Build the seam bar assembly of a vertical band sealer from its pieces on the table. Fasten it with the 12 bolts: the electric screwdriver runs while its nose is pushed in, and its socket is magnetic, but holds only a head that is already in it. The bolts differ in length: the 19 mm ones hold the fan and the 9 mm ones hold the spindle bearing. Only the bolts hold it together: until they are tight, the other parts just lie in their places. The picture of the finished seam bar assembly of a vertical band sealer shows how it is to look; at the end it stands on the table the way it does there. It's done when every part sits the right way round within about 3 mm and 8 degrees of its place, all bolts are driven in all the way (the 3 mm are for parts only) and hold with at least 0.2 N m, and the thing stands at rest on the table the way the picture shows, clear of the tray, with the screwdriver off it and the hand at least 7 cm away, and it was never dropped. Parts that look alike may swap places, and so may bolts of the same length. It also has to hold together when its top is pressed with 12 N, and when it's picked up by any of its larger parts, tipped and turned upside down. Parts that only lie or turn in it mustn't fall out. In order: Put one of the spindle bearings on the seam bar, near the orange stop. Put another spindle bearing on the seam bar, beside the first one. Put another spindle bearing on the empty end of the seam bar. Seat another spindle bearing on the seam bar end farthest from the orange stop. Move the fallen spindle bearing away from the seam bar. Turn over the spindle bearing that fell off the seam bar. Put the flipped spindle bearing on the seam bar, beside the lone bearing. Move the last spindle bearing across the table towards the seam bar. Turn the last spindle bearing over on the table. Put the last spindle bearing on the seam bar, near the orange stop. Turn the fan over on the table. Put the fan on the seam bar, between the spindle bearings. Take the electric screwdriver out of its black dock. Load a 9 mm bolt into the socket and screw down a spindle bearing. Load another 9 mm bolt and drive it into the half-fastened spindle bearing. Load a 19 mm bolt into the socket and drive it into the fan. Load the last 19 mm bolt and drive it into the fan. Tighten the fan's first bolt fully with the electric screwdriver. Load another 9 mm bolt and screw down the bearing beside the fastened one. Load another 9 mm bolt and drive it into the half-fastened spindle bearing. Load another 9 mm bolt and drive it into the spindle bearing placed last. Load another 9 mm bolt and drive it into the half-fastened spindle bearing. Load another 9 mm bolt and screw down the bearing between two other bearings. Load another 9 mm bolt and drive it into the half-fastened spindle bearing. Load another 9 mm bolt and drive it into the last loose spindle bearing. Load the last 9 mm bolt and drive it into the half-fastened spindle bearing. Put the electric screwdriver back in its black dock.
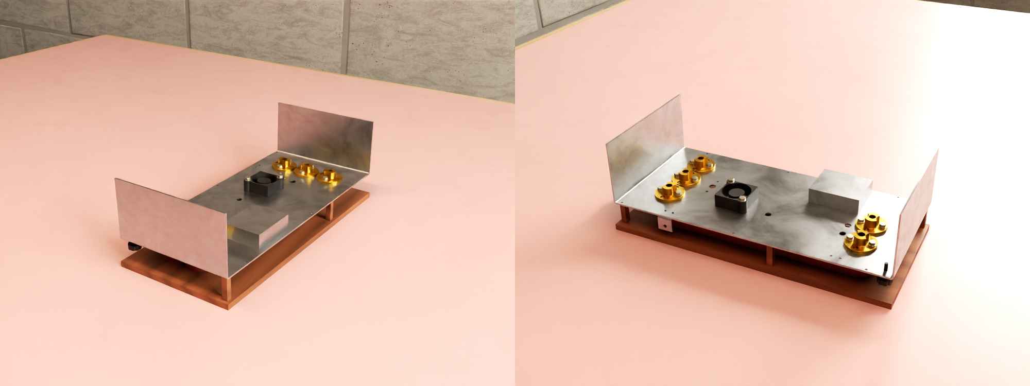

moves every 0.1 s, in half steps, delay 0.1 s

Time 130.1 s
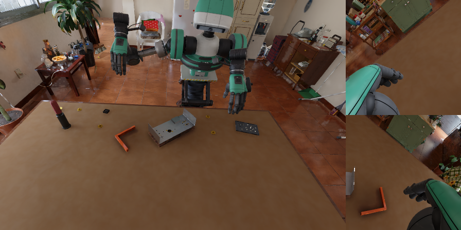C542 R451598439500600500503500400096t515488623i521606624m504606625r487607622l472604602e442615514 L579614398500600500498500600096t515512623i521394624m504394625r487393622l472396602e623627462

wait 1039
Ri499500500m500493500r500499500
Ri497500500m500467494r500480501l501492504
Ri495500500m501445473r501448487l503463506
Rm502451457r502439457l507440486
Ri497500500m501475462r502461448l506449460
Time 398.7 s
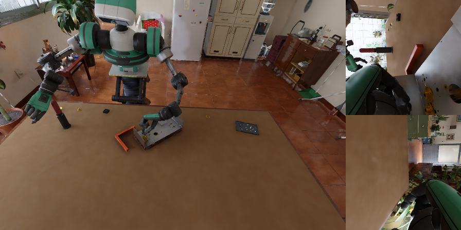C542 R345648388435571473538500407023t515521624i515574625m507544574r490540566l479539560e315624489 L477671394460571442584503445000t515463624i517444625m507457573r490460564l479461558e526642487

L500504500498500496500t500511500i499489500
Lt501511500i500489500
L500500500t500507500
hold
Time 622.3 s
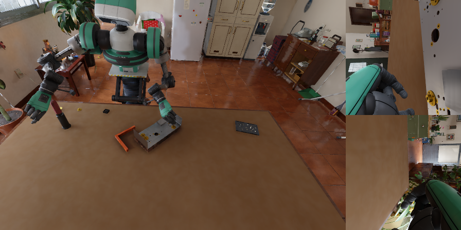C542 R345648388435571473538500407023t515521624i515574625m507544574r490540566l479539559e315624489 L518669418570571494503506600010t515471625i515436625m506457574r490460566l479461560e507664520

L501500503500538500500
L499502504500538500500
L499506504499530502500
L501520503499516502500
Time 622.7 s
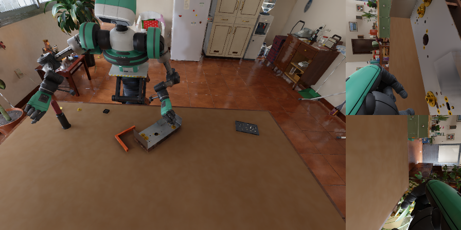C542 R345648388435571473538500407023t515521624i515574625m507544574r490540566l479539559e315624489 L518669418567571478526505596010t515471625i515436625m506457574r490460566l479461560e516660529

L500524500
hold
hold
hold
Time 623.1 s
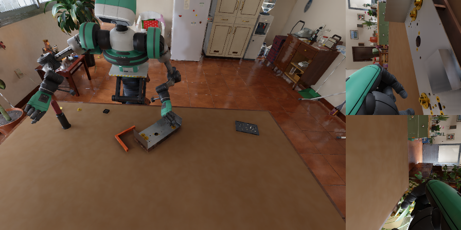C542 R345648388435571473538500407023t515521624i515574625m507544574r490540566l479539559e315624489 L518673418565571473533506594010t515471625i515436625m506457574r490460566l479461560e518659532

hold
hold
hold
hold
L500500500
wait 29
L500502500
L500512500
L500522500501502498500
L500524500
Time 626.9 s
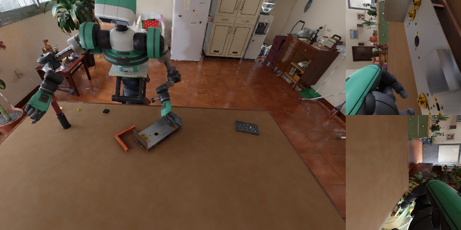C542 R345648388435571473538500407023t515521624i515574625m507544574r490540566l479539559e315624489 L518674418565571473533506594010t515471625i515436625m506457574r490460566l479461560e517659532

L500520500
L500516500
L500514500
L500510500
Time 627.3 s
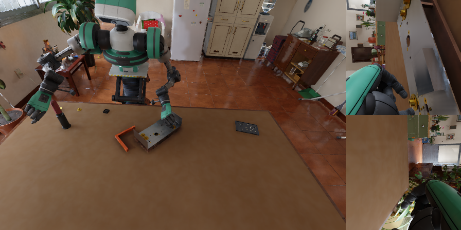C542 R345648388435571473538500407023t515521624i515574625m507544574r490540566l479539559e315624489 L518678418565571473534505594010t515471625i515436625m506457574r490460566l479461560e517659534

L500508500
L500506500
L500506500
L500506500
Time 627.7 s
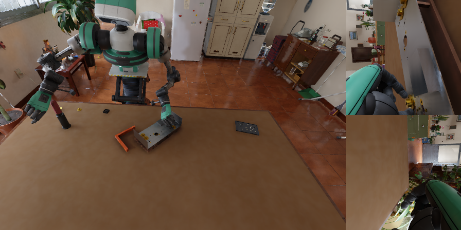C542 R345648388435571473538500407023t515521624i515574625m507544574r490540566l479539559e315624489 L518680418565571473534506594010t514471625i515436625m506457574r490460566l478461560e516660534

L502506501t502500500
hold
L503504499502500501500t502498500i500504500
Lt502499500
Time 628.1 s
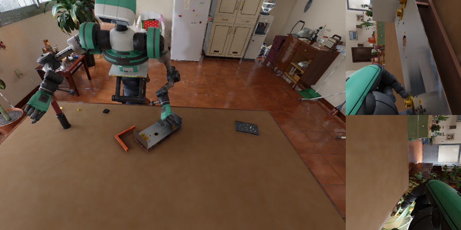C542 R345648388435571473538500407023t515521624i515574625m507544574r490540566l479539559e315624489 L518680418565571473534506594009t513471624i515436625m506457574r490460566l478461560e516660534

Li500505500
Li501505500
Li501505500
Li501506500
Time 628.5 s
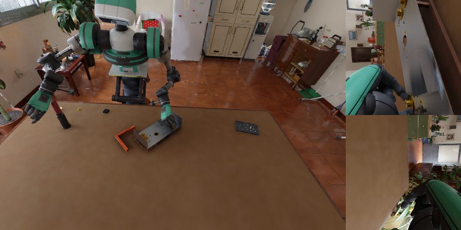C542 R345648388435571473538500407023t515521624i515574625m507544574r490540566l479539559e315624489 L518680418565571473534505594007t513471624i516441626m506457574r490460566l478461560e516660534

Li501506500
hold
L502506501t502494499i501506498r500500499l500500499
Lt502488497i502511495m501500497r500500497l501500497
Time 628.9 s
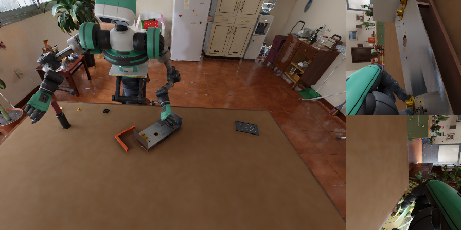C542 R345648388435571473538500407023t515521624i515574625m507544574r490540566l479539559e315624489 L518680418565571473534505594004t514470624i516445626m506457574r490460566l478461560e516660534

Lt502485496i502514494
Lt502488497m500500497r500500497l501499497
Lm500500497r500500497l501500497
Li501505498m500500497r500500497l500500498
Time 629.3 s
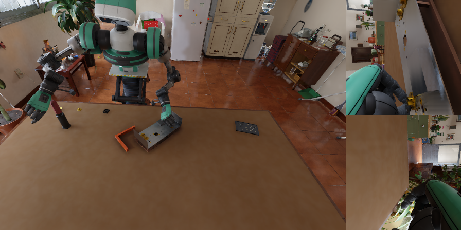C542 R345648388435571473538500407023t515521624i515574625m507544574r490540566l479539559e315624489 L518680418565571473534505594000t513460622i518454623m507457571r490460563l479461557e516659534

Li501505498m500500497r500500497l500500498
Lm500500497r500500497l500500498
Li500503499
Lt506501501i499494502m500500502r500500502l501500501
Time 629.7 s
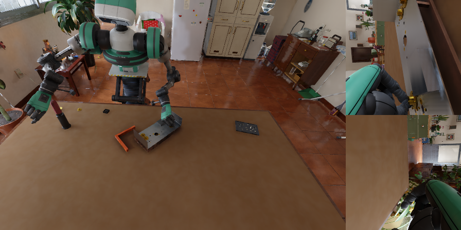C542 R345648388435571473538500407023t515521624i515574625m507544574r490540566l478539559e315624489 L518680418565571473534505594000t510457621i518458622m506456567r490460559l479461553e516659534

Lt505510503i497483504m500500506r500501505l500500505
Lt504514503i497478504m500500506r500500507l500501505
Li497481503m500500505l500500504
Li498489501l500500502
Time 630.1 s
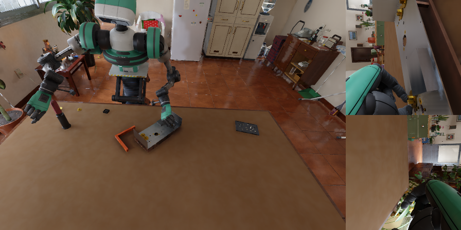C542 R345648388435571473538500407023t515521624i515574625m507544574r490540566l479539559e315624489 L518680418565571473534505594003t513466624i516441625m507457572r490460565l479462558e516659534

Lt502504501i499497500
hold
L500502500t503503501i500501500
L500498500
L500492500t504502501
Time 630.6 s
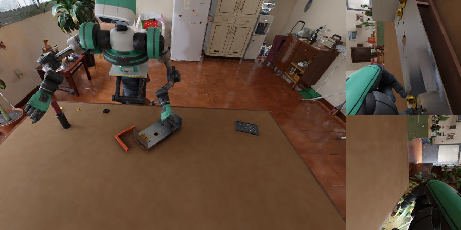C542 R345648388435571473538500407023t515521624i515574625m507544574r490540566l479539559e315624489 L518680418565571473534505594010t513470624i515435625m507457574r490460566l479461559e516660534

L502484501
L502476501t501500500
L500470500t499499500
L499472502
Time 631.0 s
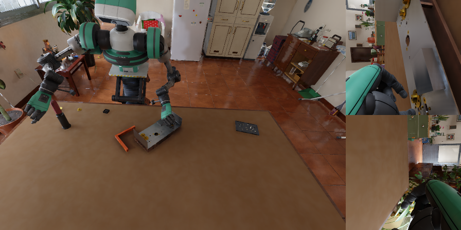C542 R345648388435571473538500407023t515521624i515574625m507544574r490540566l479539559e315624489 L518678418565571473534505594011t516472625i515436625m507457574r490460566l479461559e517659533

hold
L500494500
Lt500499499
hold
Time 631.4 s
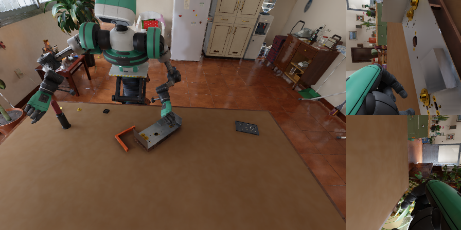C542 R345648388435571473538500407023t515521624i515574625m507544574r490540566l479539559e315624489 L518674418565571473534505594010t515471625i515436625m507457574r490460566l479461559e518659533

hold
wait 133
R502490504501500498500 L500498500
R506474509502500494500 L500492500
R511458519504500486500 L500486500
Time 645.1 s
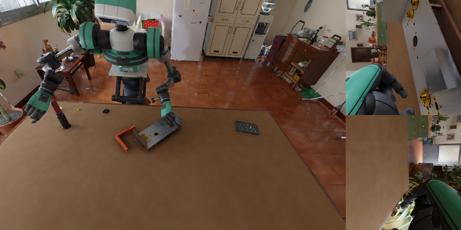C542 R345647388435572474538500407023t515521624i515574625m507544574r490540566l479539559e315624489 L518674418565571473534505594009t516470624i515436625m507457574r490460566l479461559e518659532

R521454538510500478500 L500482500
R527456549513500470500 L500480500
R530460553515500467500 L500476500
R528462552514500464500 L500472500
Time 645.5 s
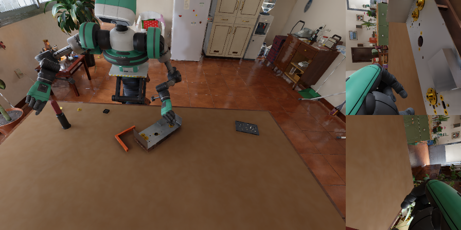C542 R350639396448583478538500408023t515521624i515574625m507544574r490540566l479539559e313621491 L518670418565571473534505594009t516470624i515436625m507457574r490460566l479461559e518659531

R527464554516500465500 L500470500
R527466557515500467500 L502470501
R529468558515500467500 L501472503
R531470559514502464500 L502472501
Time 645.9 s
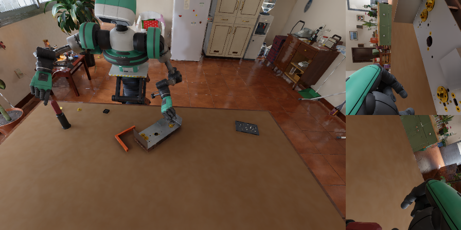C542 R356632407469594487538500408023t515521624i515574625m507544574r490540566l479539559e310618494 L518665418565571473534505594009t516470624i515436625m507457574r490460566l479461559e519658529

R531474559514500464500 L500476500
R529478558515500467500 L500480500
R528482555514500468500e481474536 L500484500
R524486543512500474500 L501488498e507496493
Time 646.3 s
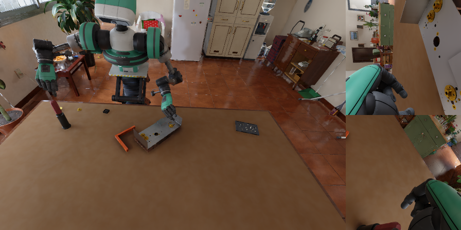C542 R363628420491600496538500408023t515521624i515574625m507544574r490540566l479539559e306614501 L518660418565571473534505594009t516470624i515436625m507457574r490460566l479461559e520658527

R513492523507500486500 L500494500
hold
hold
hold
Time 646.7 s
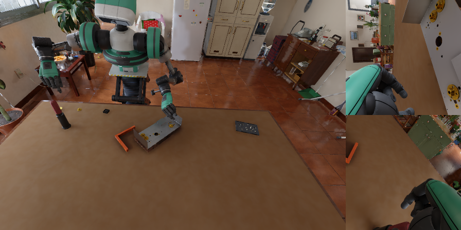C542 R366626424500600500538500408023t515521624i515574625m507544574r490540566l479539559e304610505 L518659418565571473534505594009t516470624i515436625m507457574r490460566l479461559e521657527

hold
L500498500
hold
B500498500
B500489500
B500475500
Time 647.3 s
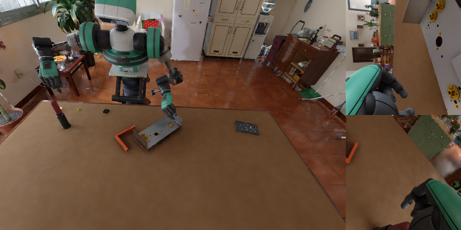C542 R365626424500600500538500408023t515521624i515574625m507544574r490540566l479539559e304611505 L518659418565571473534505594009t516470624i515436625m507457574r490460566l479461559e521658527

B500462500
B500454500
B501452500
B501456500
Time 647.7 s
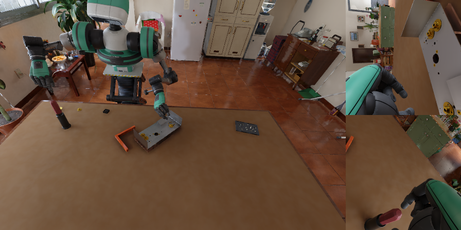C542 R352626424500600500538500408023t515521624i515574625m507544574r490540566l479539559e291611505 L505659418565571473534505594009t516470624i515436625m507457574r490460566l479461559e508658526

L506502499500500500500 B500466500
B500481500
hold
hold
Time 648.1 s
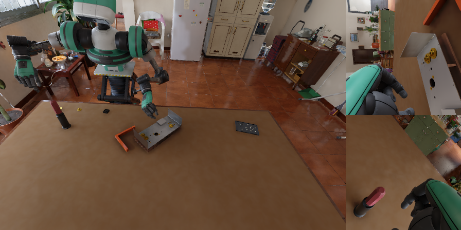C542 R337627423500600500538500408023t515521624i515574625m507544574r490540566l479539559e277611504 L490659418565571473534505594009t516470624i515436625m507457574r490460566l479461559e494658526

hold
hold
hold
hold
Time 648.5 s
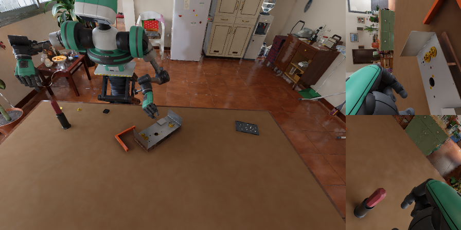C542 R338626423500600500538500408023t515521624i515574625m507544574r490540566l479539559e277611504 L491659417565571473534505594009t516470624i515436625m507457574r490460566l479461559e494658526

hold
hold
hold
hold
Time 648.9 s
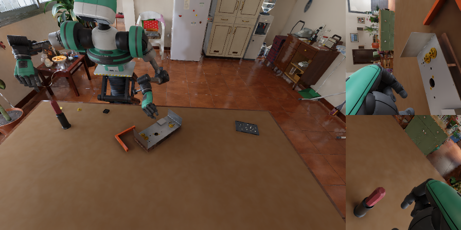C542 R338626423500600500538500408023t515521624i515574625m507544574r490540566l479539559e277611504 L491659417565571473534505594009t516470624i515436625m507457574r490460566l479461559e494658526

hold
hold
hold
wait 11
L502490501500498500500
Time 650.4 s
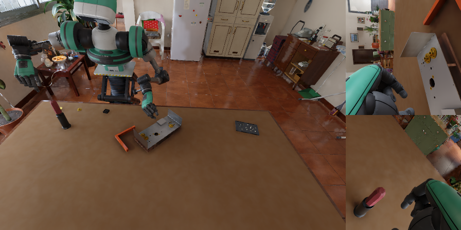C542 R338626423500600500538500408023t515521624i515574625m507544574r490540566l479539559e277611504 L491659417565571473534505594009t516470624i515436625m507457574r490460566l479461559e494658526

L504478501500494500500
L508478498500484500500
L509490497500470500500
L511502495500462500500
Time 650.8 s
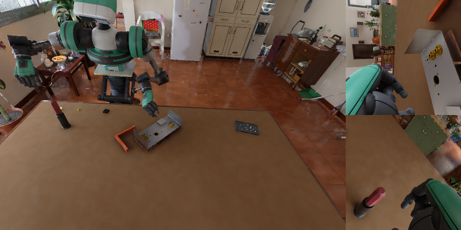C542 R338626423500600500538500408023t515521624i515574625m507544574r490540566l479539559e277611504 L492656418567571478527505596009t516470624i515436625m507457574r490460566l479461559e493658523

L511504495500460500500
L512506496500460500500
L512506496500460500500
L514506497501460498500
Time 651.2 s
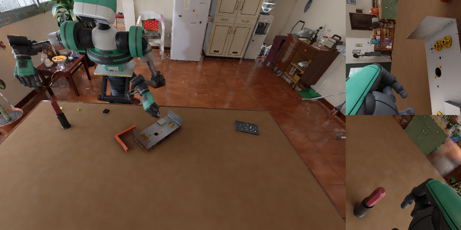C542 R338626423500600500538500408023t515521624i515574625m507544574r490540566l479539559e277611504 L495657417570572497499505600009t516470624i515436625m507457574r490460566l479461559e487661515

L515506496501460498500
L515506496500460500500
L514506497500458500500
L516506498500458500500
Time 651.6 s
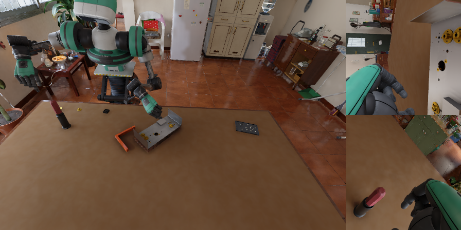C542 R338626423500600500538500408023t515521624i515574625m507544574r490540566l479539559e277611504 L498658417568571517471505596009t516470624i515436625m507457574r490460566l479461559e481661506

L516506498500460500500
L517506497500460500500e464496460
L517506497501460498500e457494460
L517506497501460498500
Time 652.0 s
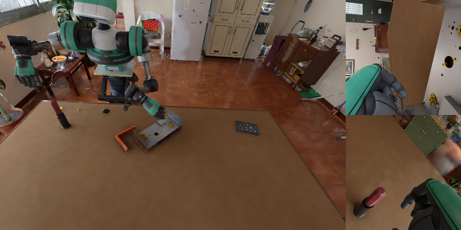C542 R338626423500600500538500408023t515521624i515574625m507544574r490540566l479539559e277611504 L501660418560572536445505583009t516470624i515436625m507457574r490460566l479461559e475660497

L517506497501460498500
L518506498500462500500
L518508498500462500500
L520508499500460500500
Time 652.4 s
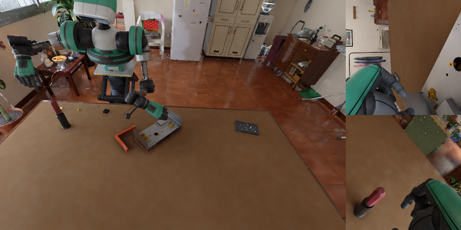C542 R338626423500600500538500408023t515521624i515574625m507544574r490540566l479539559e277610504 L504661418548571551425504565009t516470624i515436625m507457574r490460566l479461559e469657489

L517508499500460500500
L517508499498460499500e479476460
L519508501498460499500e466474458
L520508499500460500500e465470455
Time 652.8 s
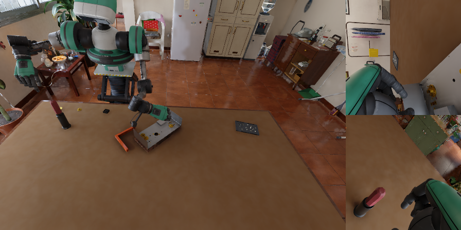C542 R338626423500600500538500408023t515521624i515574625m507544574r490540566l479539559e277610504 L507663418532571563409505541009t516470624i515436625m507457574r490460566l479461559e467653481

L520510499500460500500e471462454
L522512500501460498500e478458454
L522512500501462498500e484454456
L525516502500470500500
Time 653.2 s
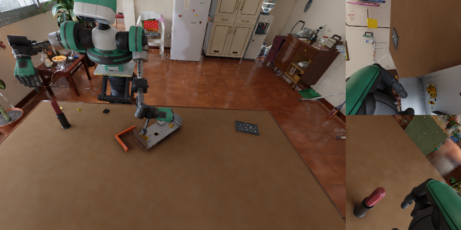C542 R338626423500600500538500408023t515521624i515574625m507544574r490540566l479539559e277610504 L510665418513571569401505514009t516470624i515436625m507457574r490460566l479461559e461645471

L529522503500478500500
L528530504
L521534502
L509526501
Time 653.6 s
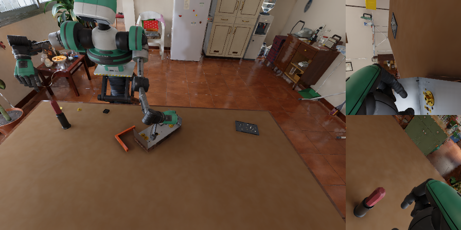C542 R338626423500600500538500408023t515521624i515574625m507544574r490540566l479539559e277611504 L515670419504570571400505501009t516470624i515436625m507457574r490460566l479461559e463639466

L503512499498500499500
L500502500
hold
hold
hold
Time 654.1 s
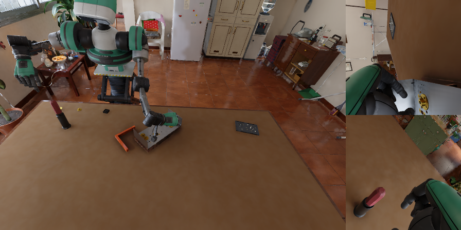C542 R338626423500600500538500408023t515521624i515574625m507544574r490540566l479539559e277611504 L516673419504571570400505501009t516470624i515436625m507457574r490460566l479461559e463640466

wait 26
Lt499501500i500501500
L500504500t500499500i501503499
L499512502t500494499i501507498m500500498r500500499l500499499
L499518502t501490497i502510497m500500497r500500497l500500497
L498520503t500490497i501509497m500500497l501500497
